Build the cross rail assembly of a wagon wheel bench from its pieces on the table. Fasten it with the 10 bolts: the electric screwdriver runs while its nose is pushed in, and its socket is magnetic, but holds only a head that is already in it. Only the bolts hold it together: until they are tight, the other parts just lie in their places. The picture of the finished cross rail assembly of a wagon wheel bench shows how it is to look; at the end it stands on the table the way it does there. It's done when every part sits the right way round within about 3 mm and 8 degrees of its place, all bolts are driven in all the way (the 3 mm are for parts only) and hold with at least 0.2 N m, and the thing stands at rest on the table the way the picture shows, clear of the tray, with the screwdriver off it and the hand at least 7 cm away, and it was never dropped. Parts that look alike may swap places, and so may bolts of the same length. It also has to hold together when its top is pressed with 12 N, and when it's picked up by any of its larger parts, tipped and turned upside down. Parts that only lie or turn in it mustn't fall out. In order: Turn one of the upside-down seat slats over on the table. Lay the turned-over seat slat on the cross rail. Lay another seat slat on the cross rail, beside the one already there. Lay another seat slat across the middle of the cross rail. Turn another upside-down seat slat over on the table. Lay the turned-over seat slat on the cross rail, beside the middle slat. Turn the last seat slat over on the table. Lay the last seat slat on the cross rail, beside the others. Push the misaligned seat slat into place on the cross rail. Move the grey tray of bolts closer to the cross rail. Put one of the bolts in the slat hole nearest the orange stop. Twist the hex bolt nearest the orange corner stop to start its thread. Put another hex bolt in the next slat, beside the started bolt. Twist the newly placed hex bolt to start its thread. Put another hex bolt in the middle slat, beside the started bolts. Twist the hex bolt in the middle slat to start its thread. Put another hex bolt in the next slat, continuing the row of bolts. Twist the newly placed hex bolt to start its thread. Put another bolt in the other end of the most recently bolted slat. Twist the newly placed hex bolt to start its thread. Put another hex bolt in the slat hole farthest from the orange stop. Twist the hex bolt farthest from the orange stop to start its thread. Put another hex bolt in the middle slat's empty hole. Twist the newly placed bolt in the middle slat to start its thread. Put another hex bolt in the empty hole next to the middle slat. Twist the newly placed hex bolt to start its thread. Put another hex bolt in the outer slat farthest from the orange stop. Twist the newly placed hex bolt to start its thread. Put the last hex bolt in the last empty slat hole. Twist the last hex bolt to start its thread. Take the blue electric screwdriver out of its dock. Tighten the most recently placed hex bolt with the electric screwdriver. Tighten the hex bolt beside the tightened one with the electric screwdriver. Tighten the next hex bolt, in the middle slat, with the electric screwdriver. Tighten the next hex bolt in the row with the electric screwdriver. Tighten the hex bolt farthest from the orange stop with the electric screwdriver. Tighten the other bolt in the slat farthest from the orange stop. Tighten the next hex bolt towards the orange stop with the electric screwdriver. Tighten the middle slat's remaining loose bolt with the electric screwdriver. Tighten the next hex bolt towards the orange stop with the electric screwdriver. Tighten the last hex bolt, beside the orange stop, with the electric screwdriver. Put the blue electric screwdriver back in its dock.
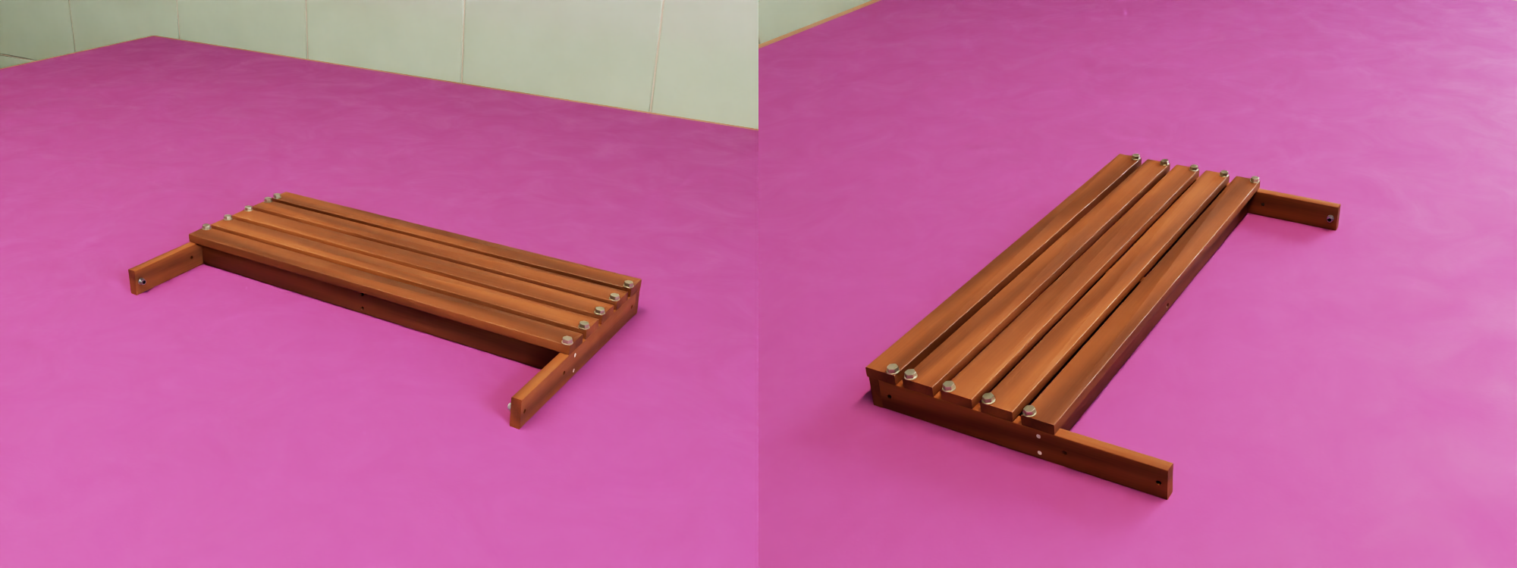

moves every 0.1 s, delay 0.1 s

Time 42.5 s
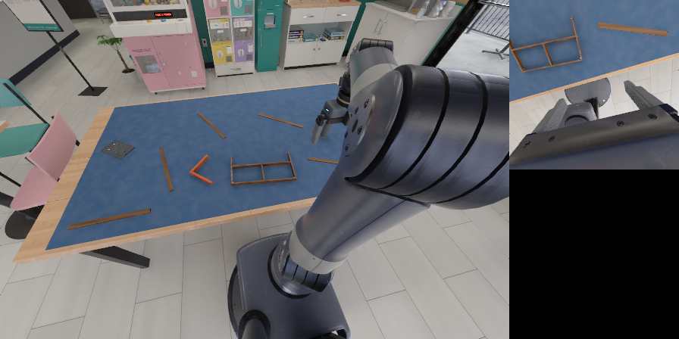C553 R561599353500600499598500520110e532526275

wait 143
R500500500500500500460
R501506504500500500460
R503514510500499500460
R505524516500495500460
R505531521500489500460
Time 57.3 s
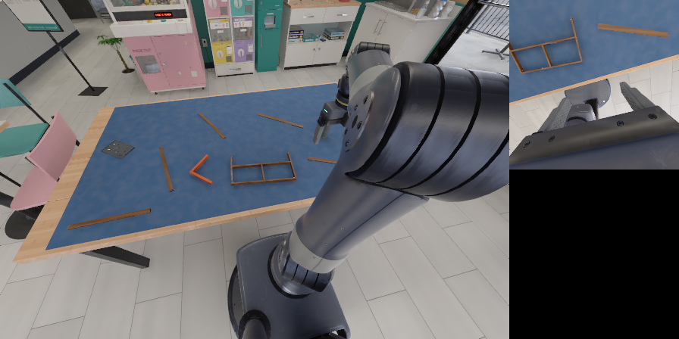C553 R562603356500600499598500522086e534527281

R505536524500483500460
R506538525501478500460
R506539526501476500467
R506539526501476500500
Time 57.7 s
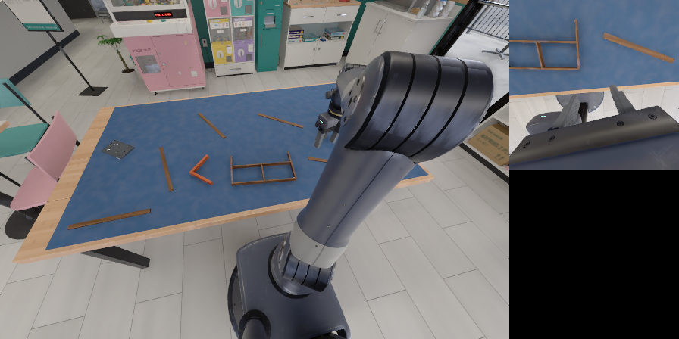C553 R565619367500600499588501548050e539530295

R506538526501476500500
R506538526501476500500
R506538526501477500500
R506539527501476500500
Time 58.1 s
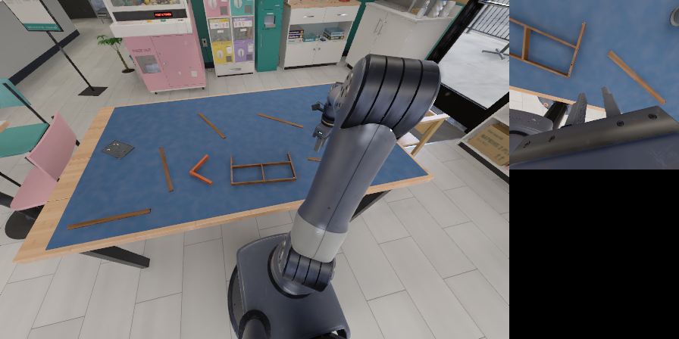C553 R567637378500600499565501576031e544538311

R506538526501476500500
R506538526501476500500
R505538524501479499500
R505539520501482499500
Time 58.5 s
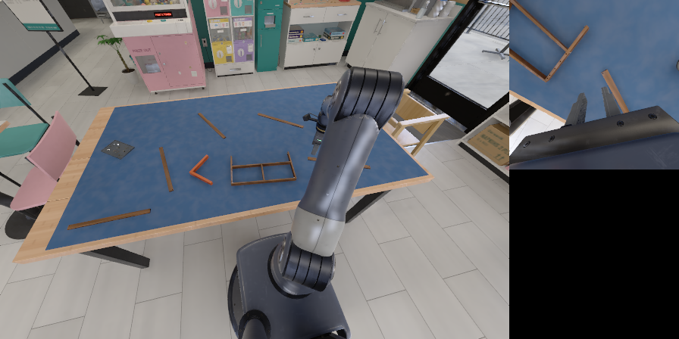C553 R573654392499600499533501595031e553549327

R504535514501488500500
R502528507
R501520503
R500516500
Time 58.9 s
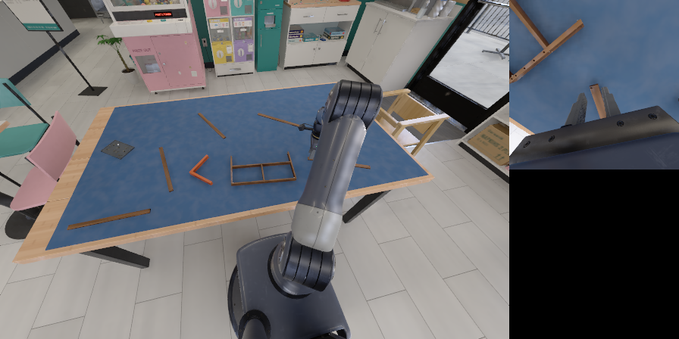C553 R574668397499600500519501598031e555557335

R499510499
hold
R500499499
hold
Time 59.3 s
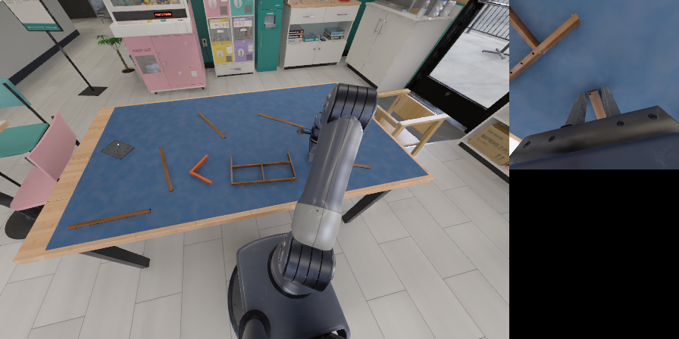C553 R574672398499600500519500598031e555558336

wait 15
R501501499
R501502499
R500502500
R500501500
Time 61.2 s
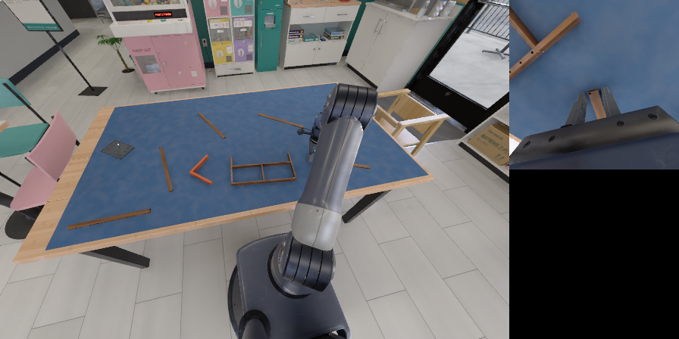C553 R575673398499600500519500598031e556559336

R500501499
hold
R500501499
hold
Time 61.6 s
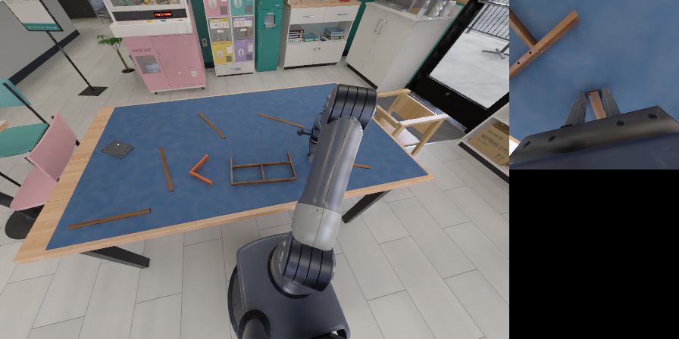C553 R575673398499600500519500598031e556559337

R500501500
hold
R500499499
hold
hold
R500500500
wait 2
R500499499500500500496
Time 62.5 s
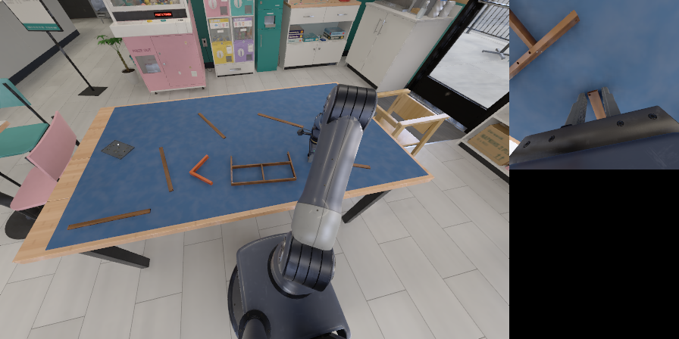C553 R575673398499600500519500598030e556559337

hold
R500499500500500500496
hold
R500500499500500500496
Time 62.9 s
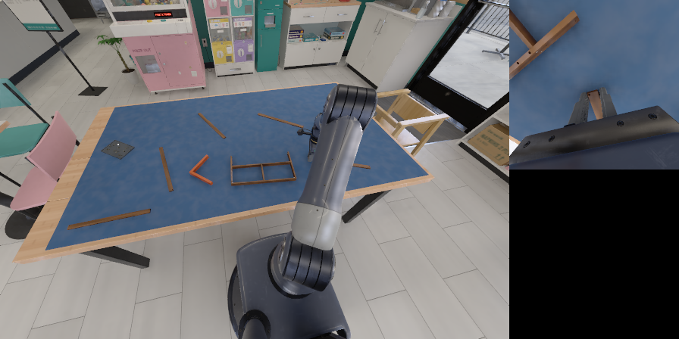C553 R575673398499600500519500598023e556559337

hold
R500499499500500500496
hold
R500499499500500500496
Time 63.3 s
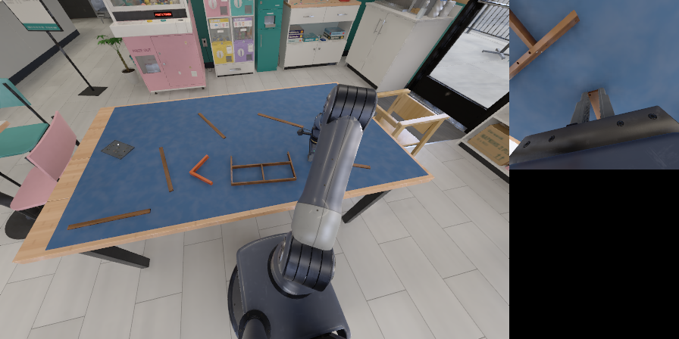C553 R575673398499600500519500598018e556559337

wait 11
R500498500
R500490500501500501500
R500479500501500504500
R500465499501500508500
R500454500502500512500
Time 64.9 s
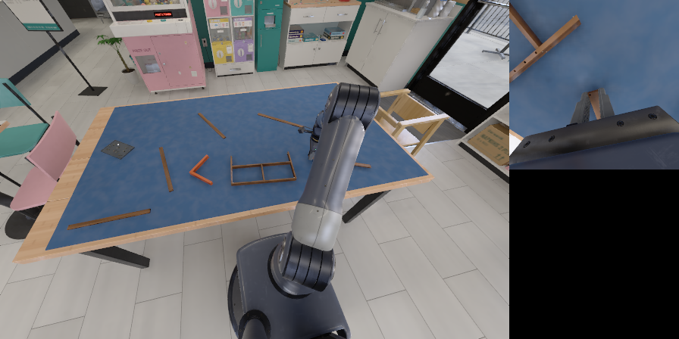C553 R575667398495600501519500598018e556555333

R499449499503499514500
R496447497503499515500
R489448492503499516500
R482451487503498516500
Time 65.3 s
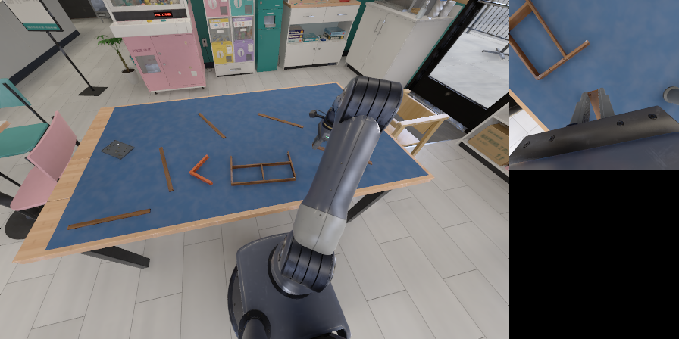C553 R573645397474596505518500598018e558548324

R474456482503497516500
R468460478502496516500
R464463475502495516500
R461466473502495515500
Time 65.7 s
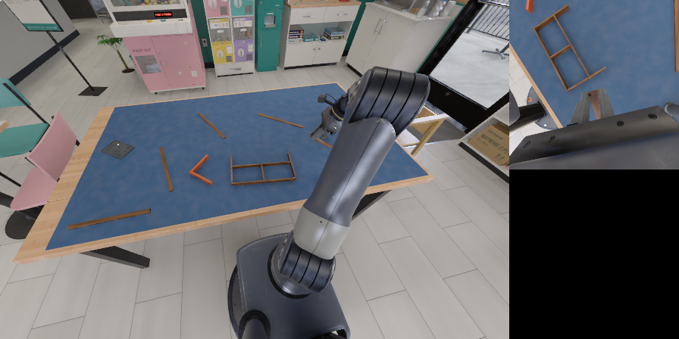C553 R561626389451587507514500599018e555540314

R459469472501495515500
R459471472501495514500
R460474472501495513500
R459475471500495513500
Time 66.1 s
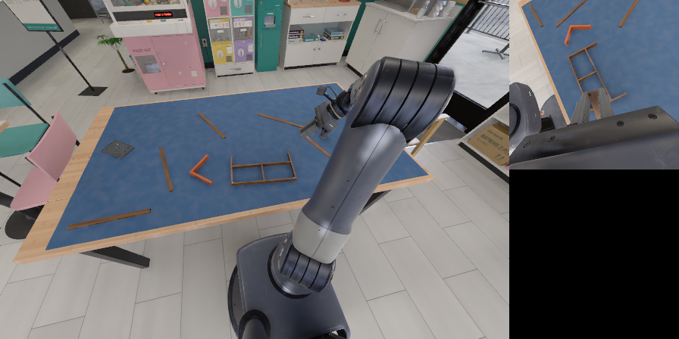C553 R541612376434575506508499600018e545533301

R457476471500495513500
R457479471500495513500
R457480470499494513500
R457481470499494513500
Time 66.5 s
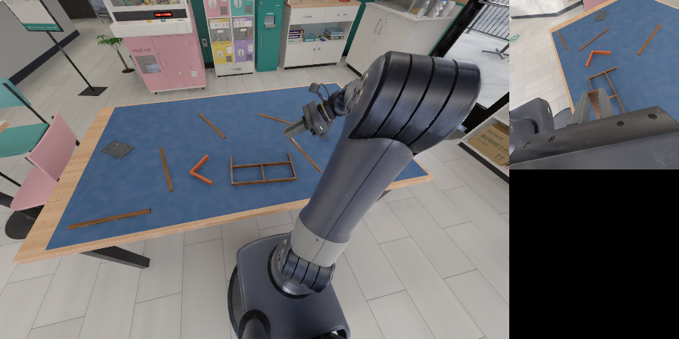C553 R522602363420560501500499600018e539529291

R456482469499495513500
R455482468499495514500
R456484469499495514500
R456485469498494514500
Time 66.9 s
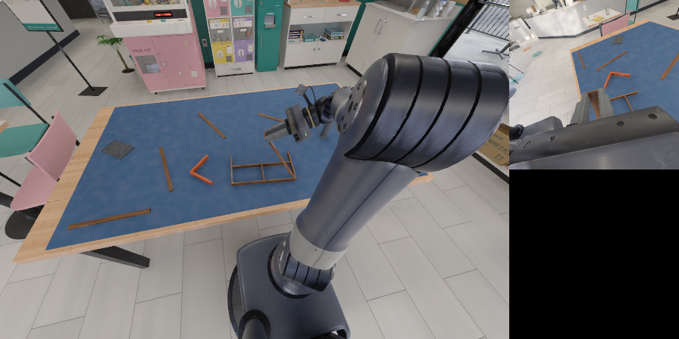C553 R503594350410543494493499600018e534527282

R456487469498494516500
R457489470497495517500
R461492472496495517500
R466497475497496517500
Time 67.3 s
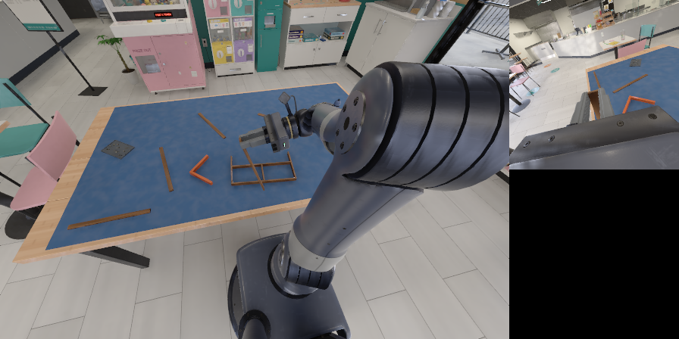C553 R484588337403520485485499599018e531526278

R473506481497497518500
R479514485496497518500
R488518492495498517500
R495520497496499516500
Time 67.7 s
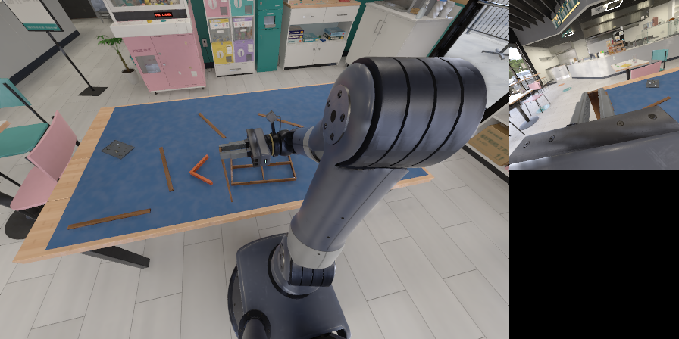C553 R473591330402492480480499598018e530529293

R499518500497500513500
R500513499498500509500
R501507499499500505500
hold
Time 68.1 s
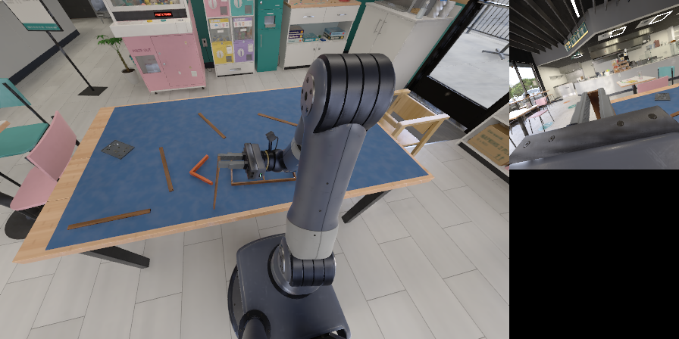C553 R476598330406474480479500598018e533535310

hold
hold
hold
hold
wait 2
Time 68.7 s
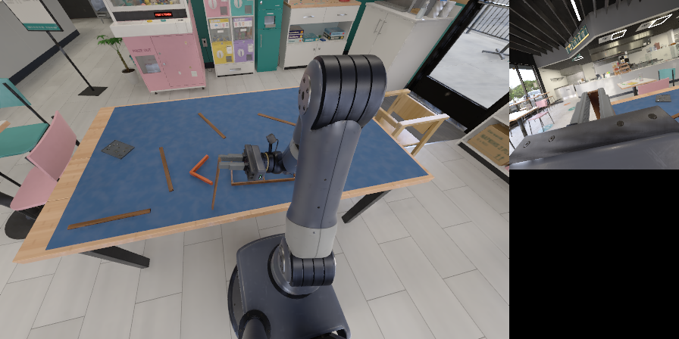C553 R472598329405474481480500598018e529535308

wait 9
R501503500
R503507500
R510508502501500498500
R518508503501500494500
R524509504502500489500
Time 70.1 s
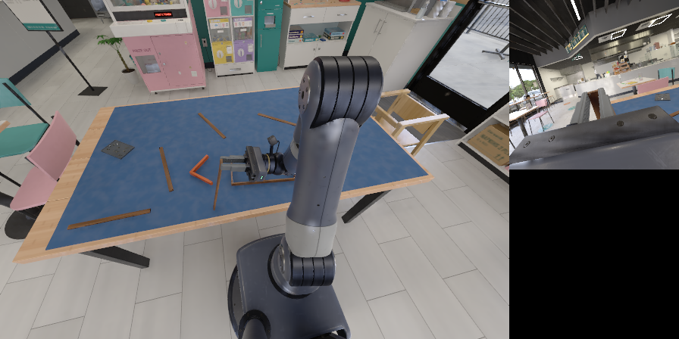C553 R475600330405476481480500598019e532536310

R527511505504500484500
R528513505504500482500
R528514506504500482500
R527516506504500482500
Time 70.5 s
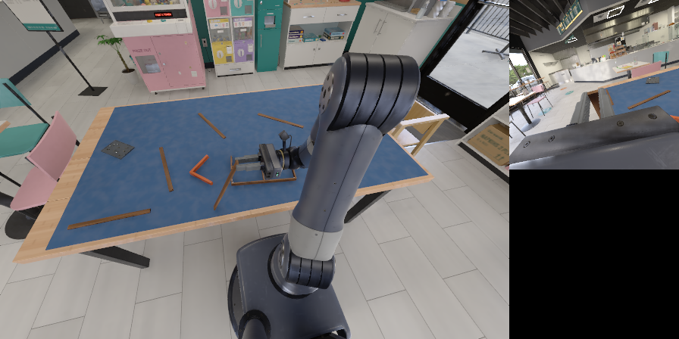C553 R487606332402499480480500598019e537532301

R527517506504500481500
R525519505504500482500
R524520505504500482500
R523521505504500481500
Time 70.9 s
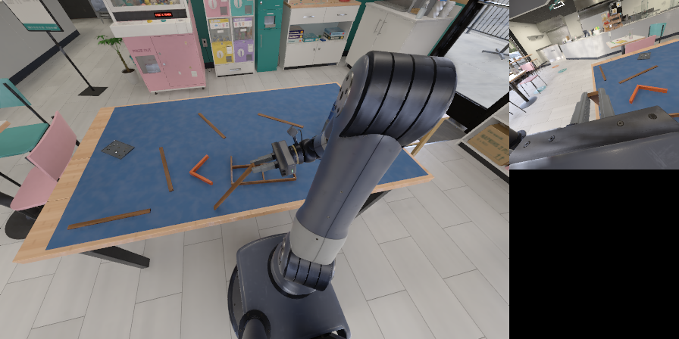C553 R499613335405527481480499598019e539531296

R521521505504500482500
R521523504504500482500
R521524504504500481500
R519524504504500481500
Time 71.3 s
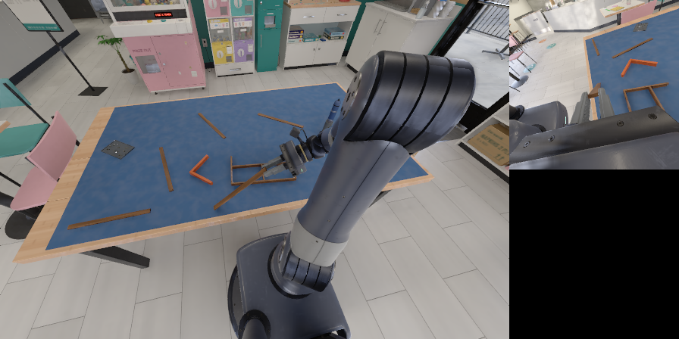C553 R509623337416552483480499598019e539530293

R519525504504500481500
R518526503503500481500
R517526503503500481500
R516526503504500482500
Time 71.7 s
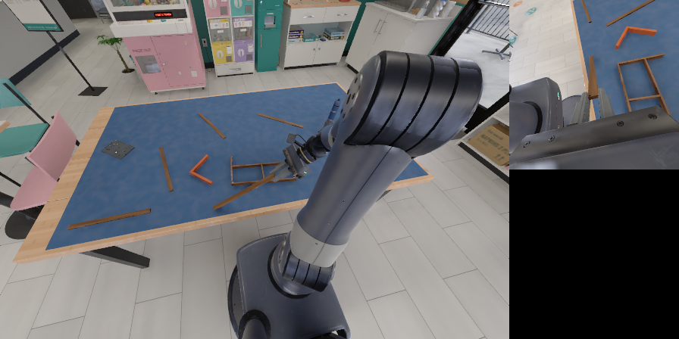C553 R517634338434574486480500598019e537529291

R515527503504500482500
R513529502504500481500
R512530502504500481500
R511529502504500482500
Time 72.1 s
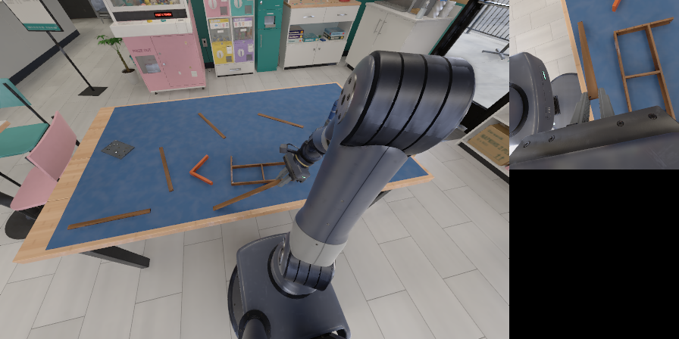C553 R523647340457590491480500598019e535529293

R510529502504500482500
R508530501504500481500
R507530500504500481500
R505528500504500484500
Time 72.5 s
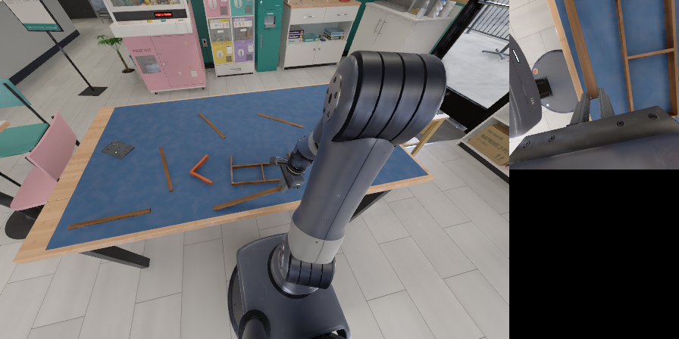C553 R527660340483598496480501598018e532531299

R503526500503500486500
R502522501502500491500
R501519501501500497514
R501512500500500500509
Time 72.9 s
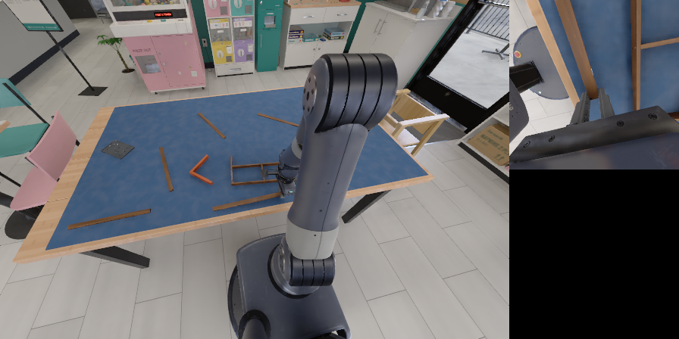C553 R528671341500600500479500598019e529535309

hold
hold
hold
hold
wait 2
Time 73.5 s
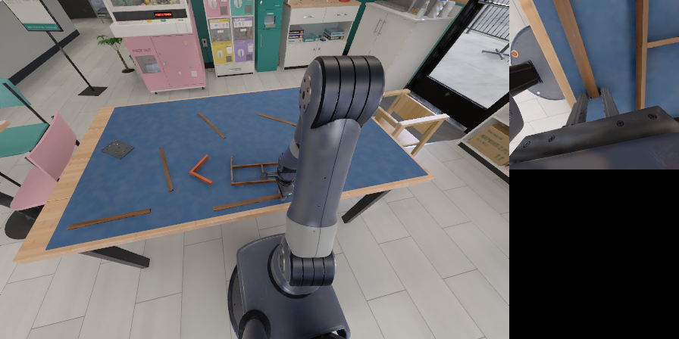C553 R529673341500600499479501598028e529536310

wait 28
R496498499500500500504
R486495497
R474491494
R464486492
